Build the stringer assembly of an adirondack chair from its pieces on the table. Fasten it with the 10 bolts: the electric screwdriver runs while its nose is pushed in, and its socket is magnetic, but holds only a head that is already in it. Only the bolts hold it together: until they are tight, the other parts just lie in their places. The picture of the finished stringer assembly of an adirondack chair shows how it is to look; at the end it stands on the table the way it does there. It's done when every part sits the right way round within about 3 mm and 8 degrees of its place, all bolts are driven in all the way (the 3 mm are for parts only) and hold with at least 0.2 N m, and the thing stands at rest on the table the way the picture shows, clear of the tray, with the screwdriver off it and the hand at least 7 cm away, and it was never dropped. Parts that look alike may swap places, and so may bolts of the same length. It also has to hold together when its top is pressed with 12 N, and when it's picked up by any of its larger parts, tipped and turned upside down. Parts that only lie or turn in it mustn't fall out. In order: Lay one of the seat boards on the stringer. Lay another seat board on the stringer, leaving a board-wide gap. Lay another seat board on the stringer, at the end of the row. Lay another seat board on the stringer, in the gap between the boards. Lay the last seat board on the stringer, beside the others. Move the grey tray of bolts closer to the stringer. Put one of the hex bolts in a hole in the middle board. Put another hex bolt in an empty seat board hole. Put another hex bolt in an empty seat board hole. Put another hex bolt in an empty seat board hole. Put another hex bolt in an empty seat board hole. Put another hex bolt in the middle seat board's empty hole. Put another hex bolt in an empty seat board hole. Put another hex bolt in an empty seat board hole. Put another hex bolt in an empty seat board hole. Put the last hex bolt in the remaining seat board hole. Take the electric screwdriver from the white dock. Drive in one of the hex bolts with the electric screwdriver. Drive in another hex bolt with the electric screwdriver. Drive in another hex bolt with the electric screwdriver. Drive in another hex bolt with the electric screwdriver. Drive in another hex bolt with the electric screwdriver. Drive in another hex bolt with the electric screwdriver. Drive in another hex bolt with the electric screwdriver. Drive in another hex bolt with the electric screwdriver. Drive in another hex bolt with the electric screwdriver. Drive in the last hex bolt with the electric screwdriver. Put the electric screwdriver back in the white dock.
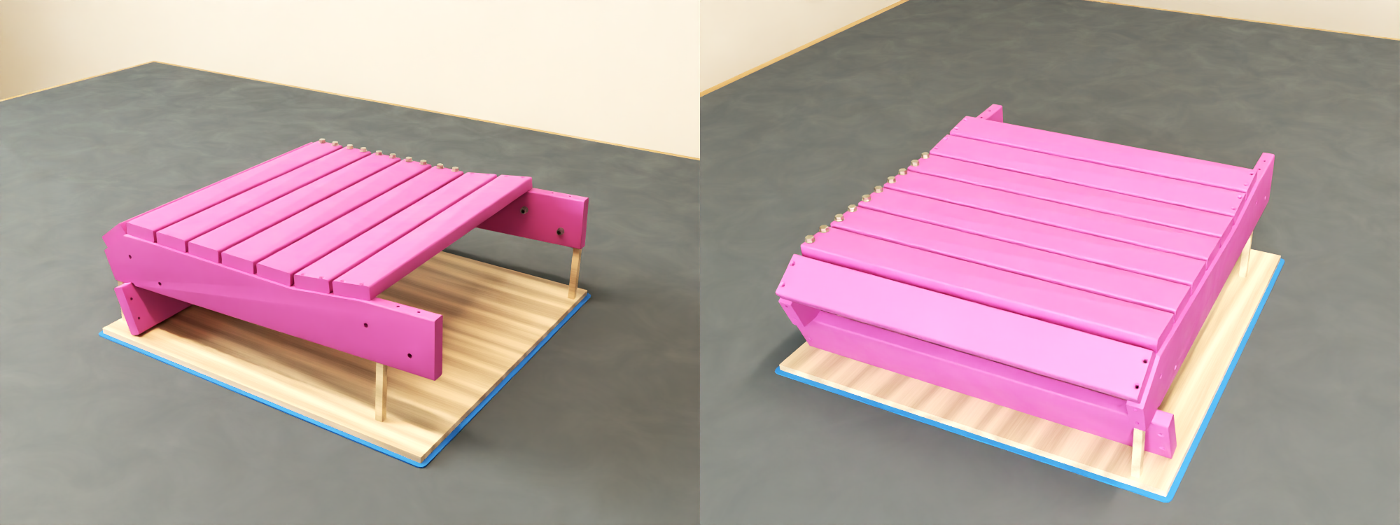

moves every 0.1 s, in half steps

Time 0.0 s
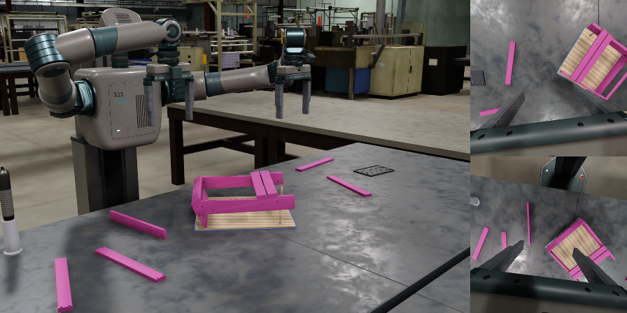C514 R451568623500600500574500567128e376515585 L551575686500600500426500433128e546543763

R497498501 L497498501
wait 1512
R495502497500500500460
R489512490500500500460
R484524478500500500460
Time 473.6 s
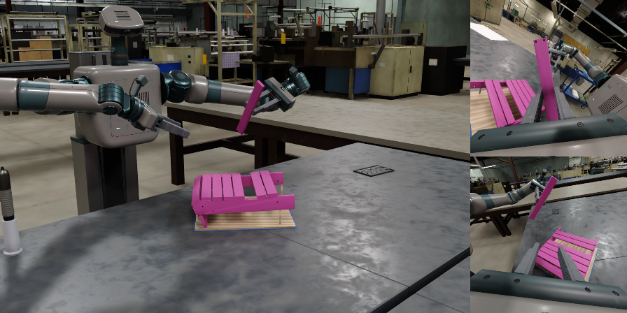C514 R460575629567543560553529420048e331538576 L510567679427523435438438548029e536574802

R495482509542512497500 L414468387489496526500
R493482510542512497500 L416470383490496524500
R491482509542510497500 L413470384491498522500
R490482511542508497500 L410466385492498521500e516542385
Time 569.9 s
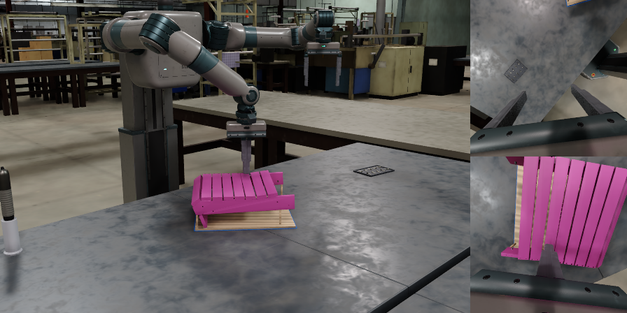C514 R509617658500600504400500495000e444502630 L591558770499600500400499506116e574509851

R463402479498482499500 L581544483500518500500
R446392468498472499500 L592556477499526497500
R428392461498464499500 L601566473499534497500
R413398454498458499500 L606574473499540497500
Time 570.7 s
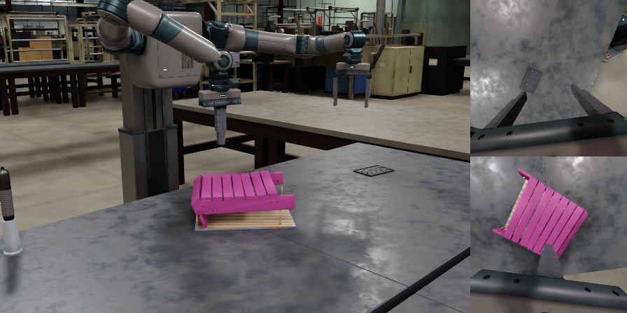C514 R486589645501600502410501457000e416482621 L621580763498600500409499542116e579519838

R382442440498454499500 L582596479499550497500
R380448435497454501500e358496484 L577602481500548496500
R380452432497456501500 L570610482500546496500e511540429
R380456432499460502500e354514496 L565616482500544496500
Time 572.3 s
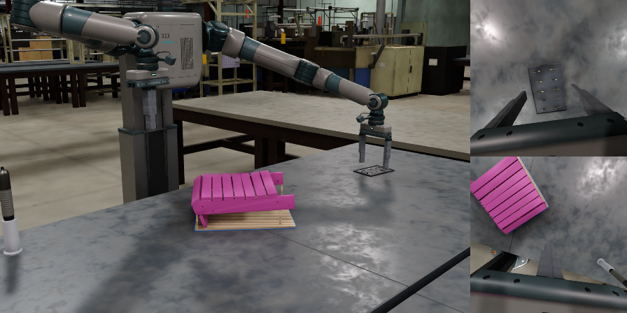C514 R437572618500600500439500421000e353487623 L645640756500600500444500583116e578545802

L499502502
hold
hold
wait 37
L501504503
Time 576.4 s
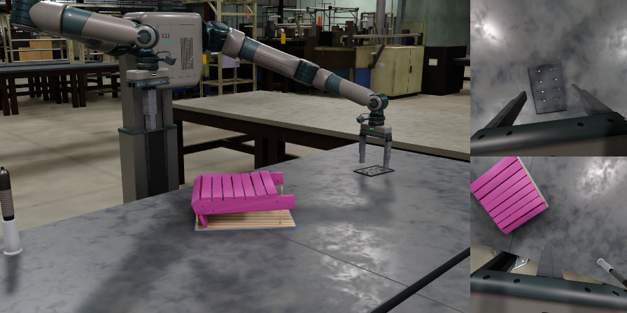C514 R437572618500600500439500421000e353487623 L645641756500600500444500583116e578546802

L504514502500500500496e495502466
L504522502
L500526500
L499524502
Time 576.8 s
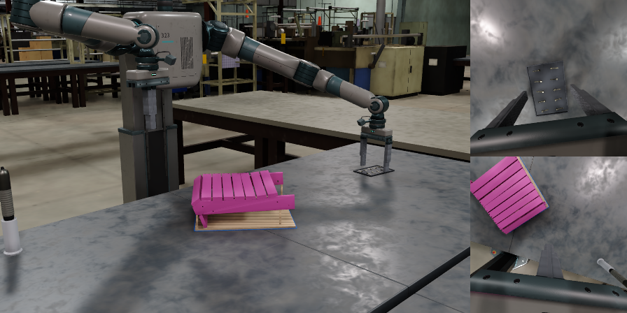C514 R437572617500600500439500421000e353486623 L646644756499600500444500583112e577546798

L496520503
hold
L498504504
hold
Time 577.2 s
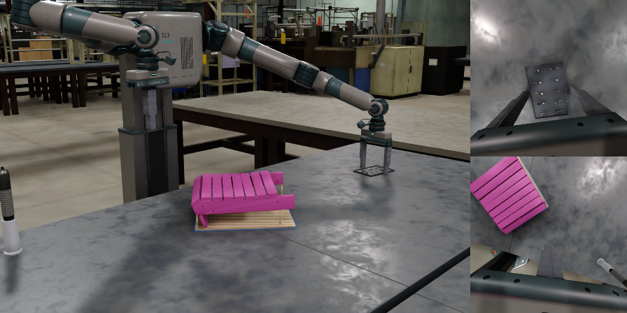C514 R437572618500600500439500421000e353486623 L646647757499600500444500583112e577548796

L497498501500500500460
L497498501500500500460
L497496501500500500460
L497496501500500500490
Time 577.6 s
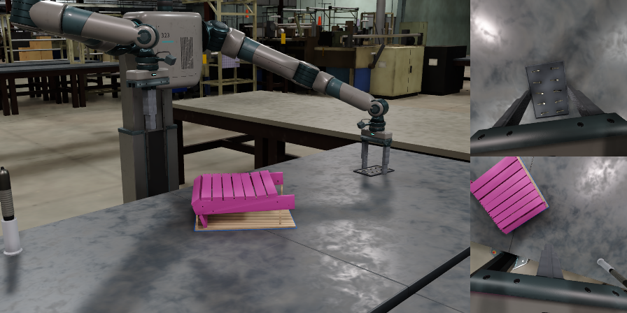C514 R437572618500600500439500421000e353486623 L646647757499600500444500583096e577548795

L497496501500500500490
L497496501500500500490
hold
hold
hold
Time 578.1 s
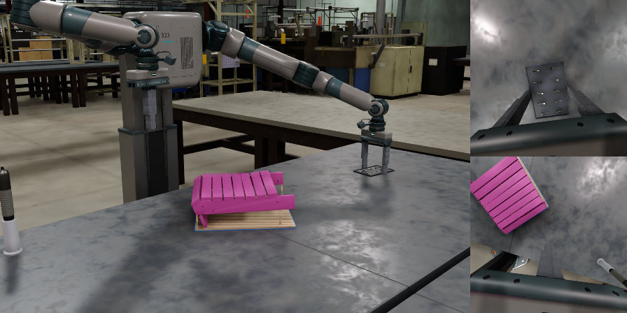C514 R437572618500600500439500421000e353486623 L646647757499600500444500583096e577548795

hold
hold
hold
hold
hold
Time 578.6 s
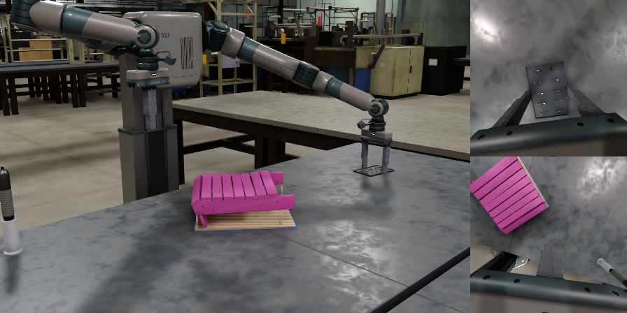C514 R437572618500600500439500421000e353486623 L646647757499600500444500583096e577548795

hold
hold
hold
hold
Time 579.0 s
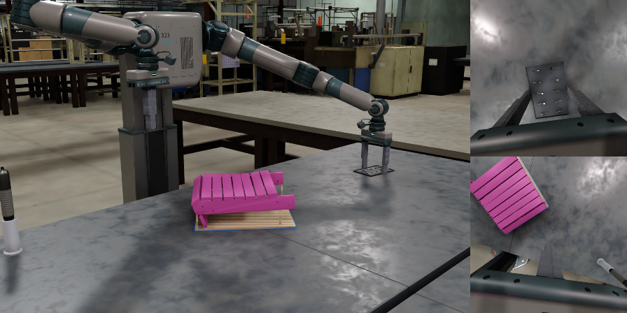C514 R437572618500600500439500421000e353486623 L646647757499600500444500583096e577548795

hold
hold
hold
hold
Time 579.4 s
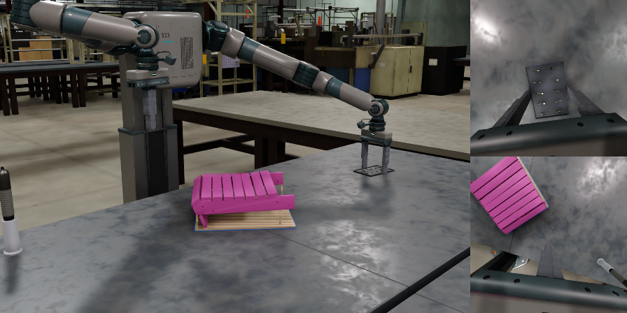C514 R437572618500600500439500421000e353486623 L646647757499600500444500583096e577548795

hold
hold
hold
hold
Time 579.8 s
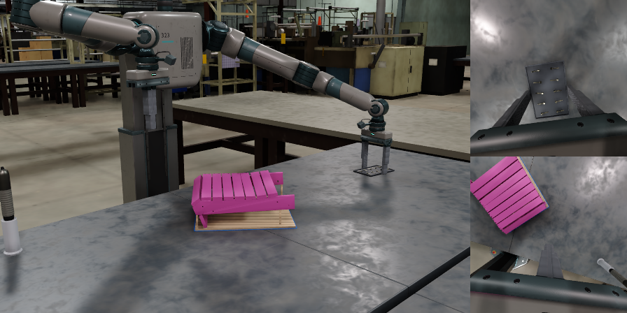C514 R437572618500600500439500421000e353486623 L646647757499600500444500583096e577548795

hold
hold
hold
hold
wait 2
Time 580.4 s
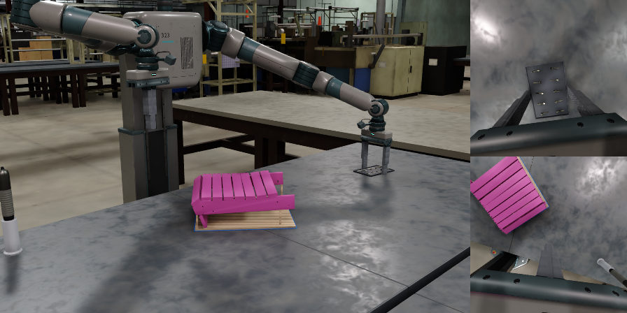C514 R437572618500600500439500421000e353486623 L646647757499600500444500583096e577548795

hold
hold
hold
hold
hold
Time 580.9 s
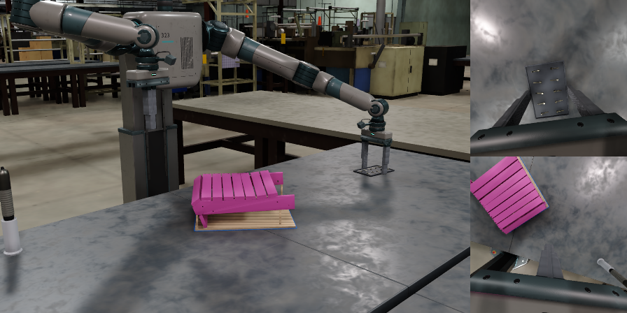C514 R437572618500600500439500421000e353486623 L646647757499600500444500583096e577548795

hold
hold
hold
hold
hold
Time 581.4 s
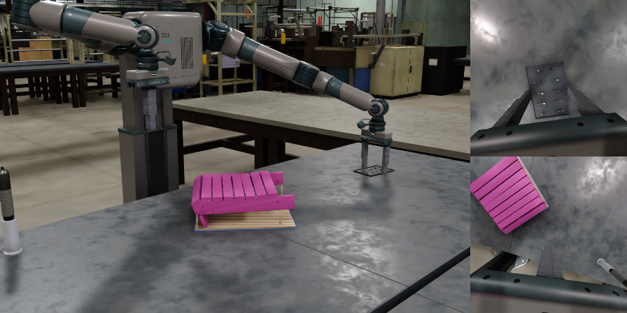C514 R437572618500600500439500421000e353486623 L646647757499600500444500583096e577548795

hold
hold
hold
hold
hold
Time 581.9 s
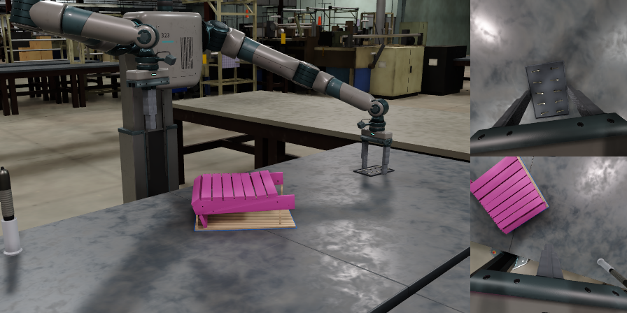C514 R437572618500600500439500421000e353486623 L646647757499600500444500583096e577548795

hold
hold
hold
hold
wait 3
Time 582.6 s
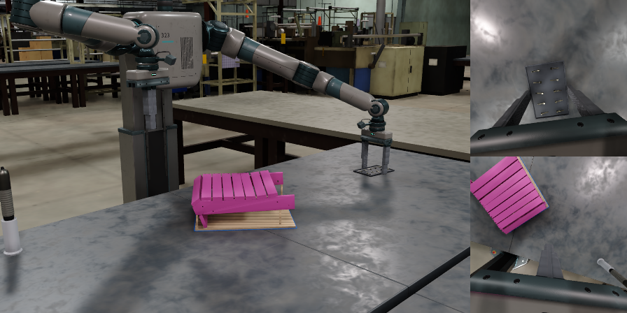C514 R437572618500600500439500421000e353486623 L646647757499600500444500583096e577548795

hold
hold
hold
hold
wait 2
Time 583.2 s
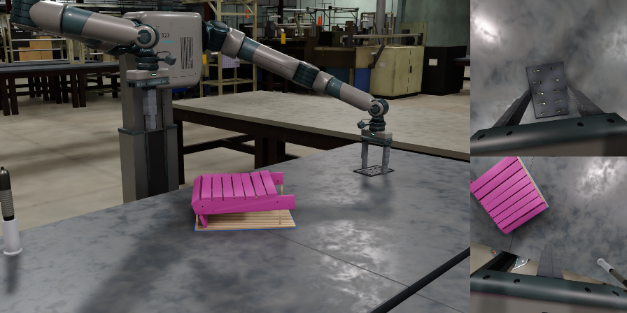C514 R437572618500600500439500421000e353486623 L646647757499600500444499583096e577548795

hold
hold
hold
hold
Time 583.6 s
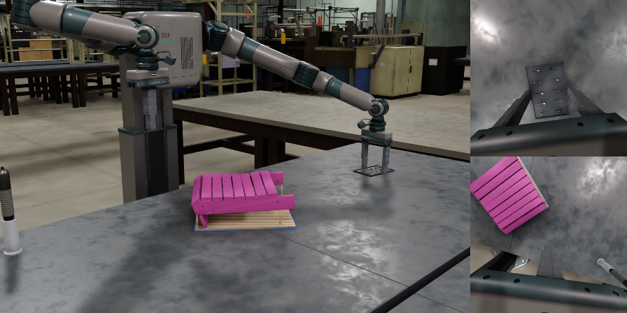C514 R437572618500600500439500421000e353486623 L646647757499600500444500583096e577548794

hold
hold
hold
L497494501
L496482500
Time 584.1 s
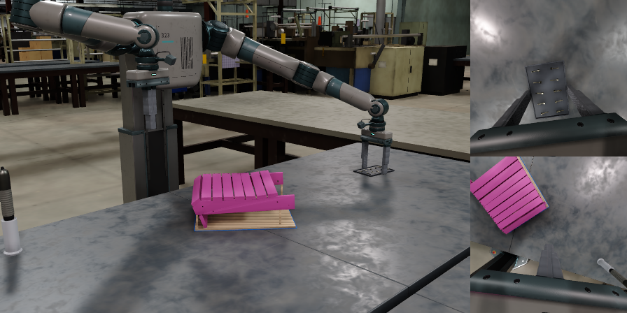C514 R437572618500600500439500421000e353486623 L646647757499600500444499583096e577548795

L494466499
L484442496499496497500
L473422495499492497500
L455410491498488499500
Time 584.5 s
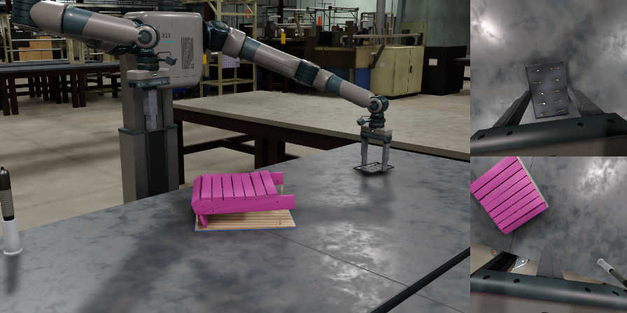C514 R437572617500600500439500421000e353486623 L645641756500600500443500582096e578545802

L438414484497484501500
L426424478499482502500
L416438471499478502500
L411448468499478502500
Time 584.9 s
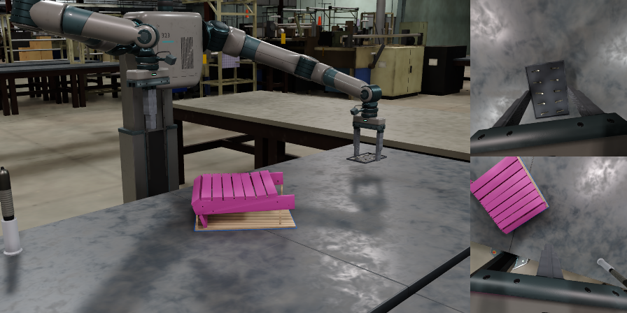C514 R437572618500600500439500421000e353486623 L636631753500600500436500577096e579541814

L409456467499476502500e501486534
L406462468500476500500
L406466468500476500500
L406468468499474502500
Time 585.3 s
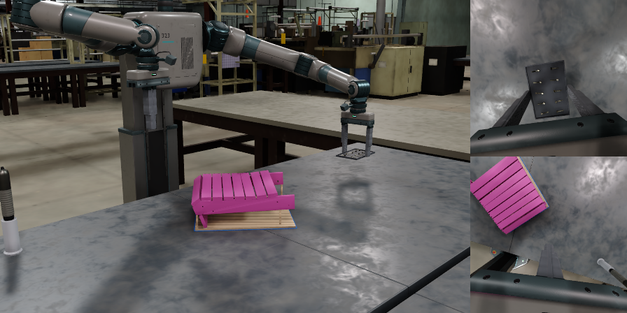C514 R437572618500600500439500421000e353486623 L622626748501600500426500568096e579539820

L406470468499474502500
L404472467499474502500
L404476467499474502500
L403480466499474502500
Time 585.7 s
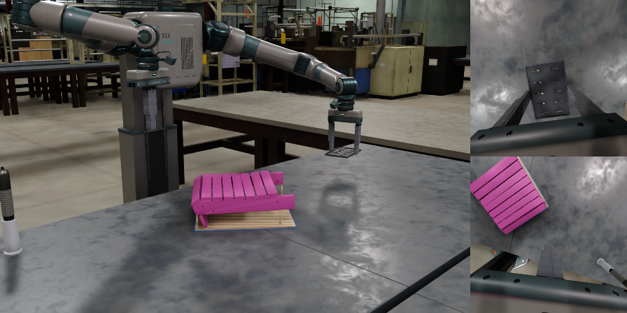C514 R437572618500600500439500421000e353486623 L608622743500600500418500557096e578539822

L403486466499474502500e498508490
L402490468500476500500
L402492473500476500500
L402496473500476500500
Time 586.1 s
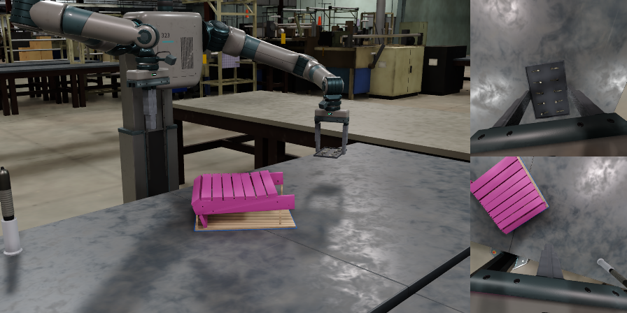C514 R437572618500600500439500421000e353486623 L594622738500600500411500545096e578541821

L400500472499474502500
L403504471499474502500
L403506471499474502500
L405508470500474500500
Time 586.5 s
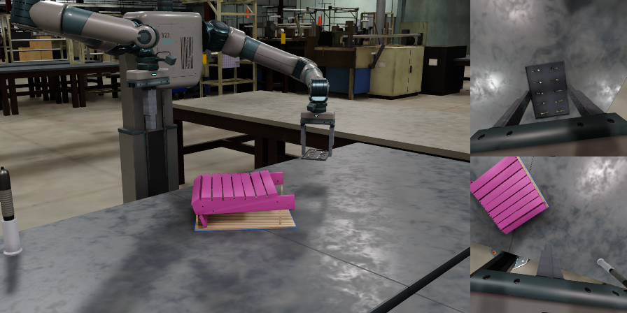C514 R437572618500600500439500421000e353486623 L579623733500600500405500532096e577545818

L404510472500476500500
L404512472500476500500
L404516474499476502500
L407516471499476502500
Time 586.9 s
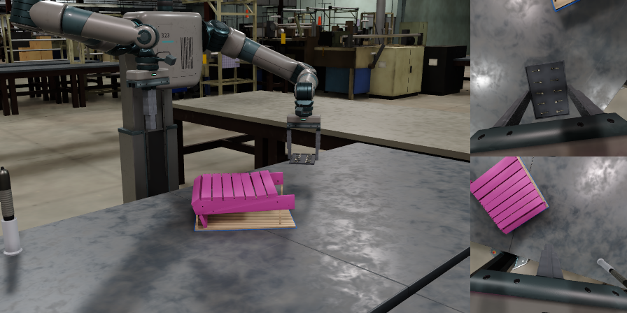C514 R437572617500600500439500421000e353486623 L565626728500600500402501519096e575551813

L409520472499476502500e482540455
L412526471499476502500
L415532473499478502500
L420542473499480502500
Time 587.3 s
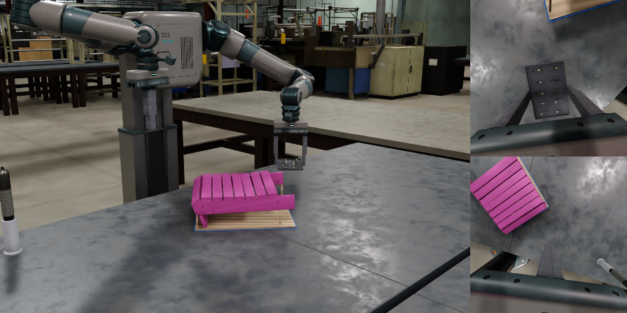C514 R437572617500600500439500421000e353486623 L552631724500600499400500506096e572557807

L428550475500482500500
L444554478500484500500
L458552485
L475542492
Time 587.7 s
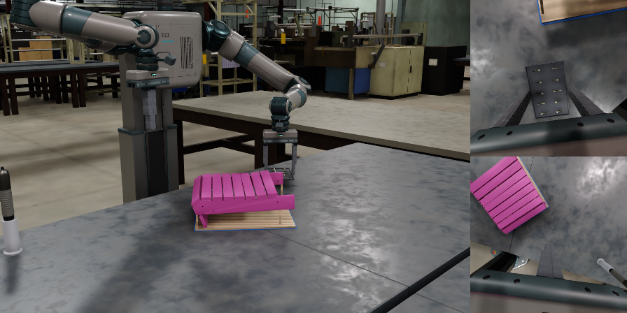C514 R437572617500600500439500421000e353486623 L542640720500600500400500497096e567565801

L486532497
L494516499498498499500
hold
hold
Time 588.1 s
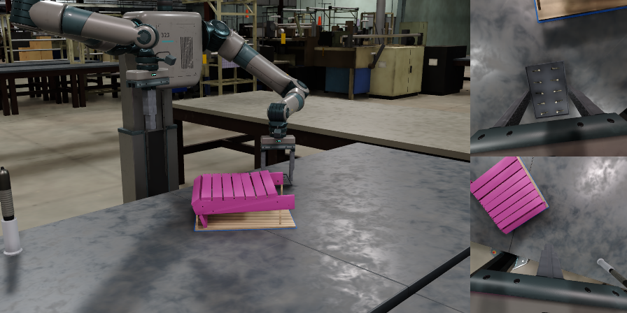C514 R437572617500600500439500421000e353486623 L541644719500600499400500496096e566568801

L499494502
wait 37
L499494502
L498498504
L496504503
L496508504
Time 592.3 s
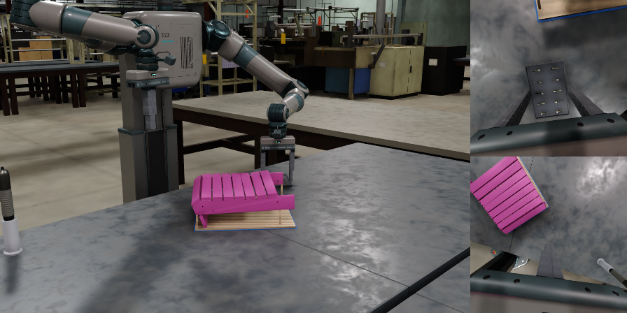C514 R437572617500600500439500421000e353486623 L541645719500600499400500496096e565568801

L498506504
L498504504
L499502502
hold
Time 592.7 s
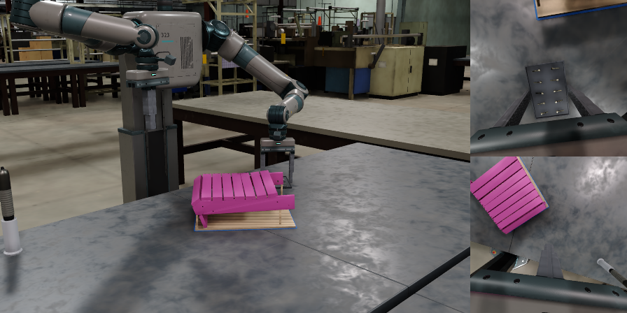C514 R437572617500600500439500421000e353486623 L540647720500600499400500496096e565569801

hold
hold
hold
hold
hold
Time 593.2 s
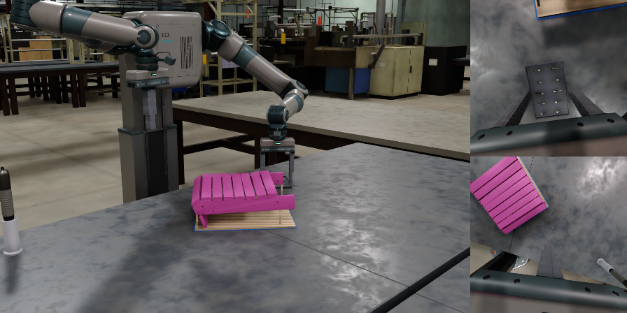C514 R437572617500600500439500421000e353486623 L540647720500600499400500496096e565569801

hold
hold
hold
hold
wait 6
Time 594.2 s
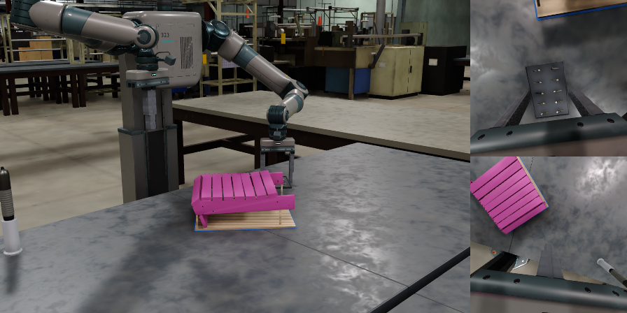C514 R437572617500600500439500421000e353486623 L540647720500600499400500496096e565569801

hold
hold
hold
hold
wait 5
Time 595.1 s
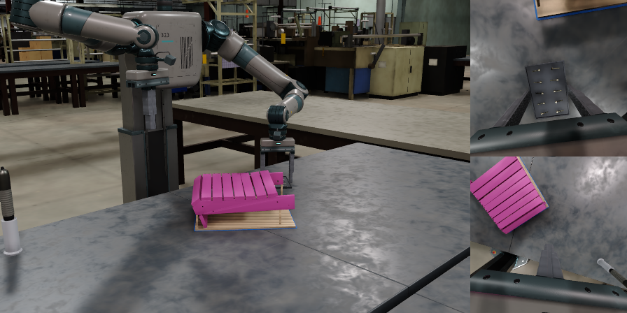C514 R437572617500600500439500421000e353486623 L540647720500600499400500496096e565569801

hold
hold
hold
hold
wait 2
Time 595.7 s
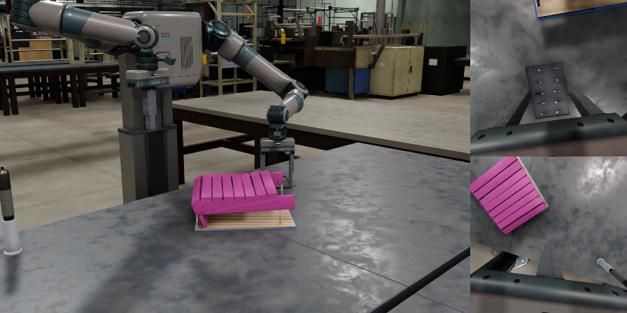C514 R437572617500600500439500421000e353486623 L540647720500600499400500496096e565569801

hold
hold
hold
hold
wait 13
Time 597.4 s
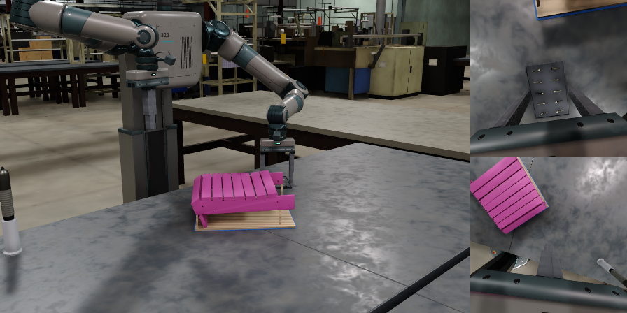C514 R437572617500600500439500421000e353486623 L540647720500600499400500496096e565569801

hold
hold
hold
hold
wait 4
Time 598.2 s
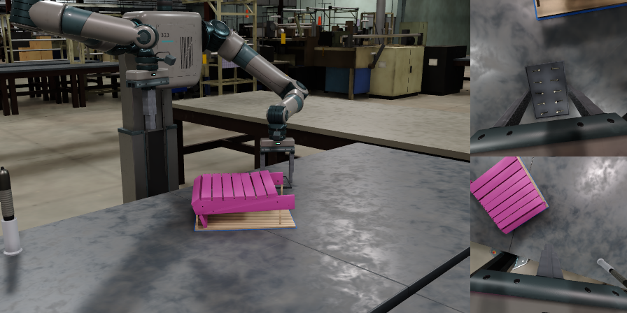C514 R437572617500600500439500421000e353486623 L540647720500600499400500496096e565569801

hold
hold
hold
hold
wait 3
